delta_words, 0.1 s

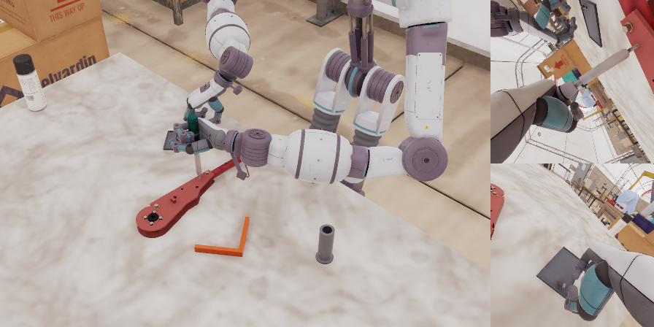R -167 1167 1517, 0 100 0, -100 0 -6, 5, tips 24 40 133, 26 76 135, 8 54 93. L -243 1003 1237, -96 -3 -29, 29 6 -96, 0, tips 47 -77 128, 30 -52 80, 8 -50 80. Base. Camera 1970, -2 66 75, 100 3 0

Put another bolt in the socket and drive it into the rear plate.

R right 0t500500500i500500500m500500500 L down 2 tipaway 0t499497498i501493493m499500498 B500500500
